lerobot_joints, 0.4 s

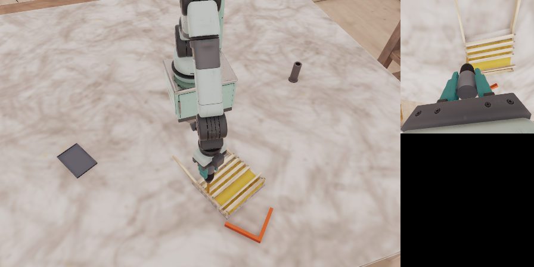R joints 10 33 1 113 -1 35 -33, 435 -104 197, -1 0 -100, -41 91 0, 36. Camera 901 -280 1010, -59 19 -78, 30 95 0
{"j1.pos": 10.4, "j2.pos": 32.9, "j3.pos": 1.1, "j4.pos": 112.8, "j5.pos": -1.5, "j6.pos": 34.8, "j7.pos": -32.6, "grip.pos": 38}

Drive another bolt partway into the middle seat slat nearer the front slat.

{"j1.pos": 10.5, "j2.pos": 33.9, "j3.pos": 1.1, "j4.pos": 112.9, "j5.pos": -1.5, "j6.pos": 33.7, "j7.pos": -32.6, "grip.pos": 0}
